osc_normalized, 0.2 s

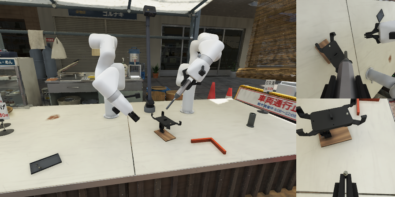R 465 -177 158, 0 65 -76, 100 3 3, 2. L 441 119 330, 0 -60 -80, -20 -78 59, 30. Camera 1206 -245 491, -94 18 -29, 18 98 2

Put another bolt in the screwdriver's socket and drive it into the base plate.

[-0.048, 0.252, 0.051, 0.126, 0.012, -0.012, 1.00, 0.000, 0.000, 0.000, 0.000, 0.000, 0.000, 1.00]
